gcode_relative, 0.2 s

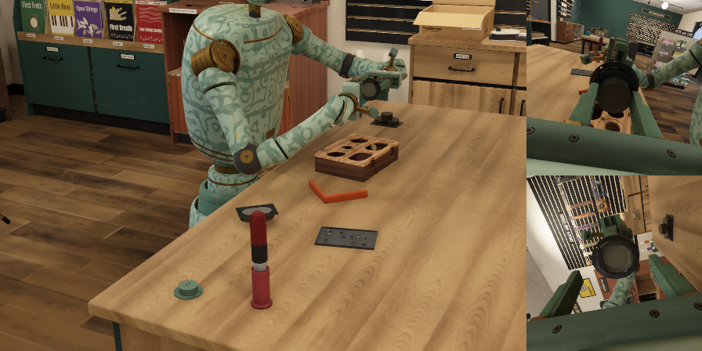R 479 26 227, 0 100 0, 0 0 -100, 90. L 479 106 225, 0 -100 0, -100 0 0, 42. Base. Camera 1281 -2056 855, -45 81 -38, 88 48 -3

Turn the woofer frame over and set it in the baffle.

T1 G91 G1 X0.4 Y6.7 Z-0.7
T2 G91 G1 X0.0 Y0.0 Z0.0 A0.0 B0.0 C0.0 S28.9
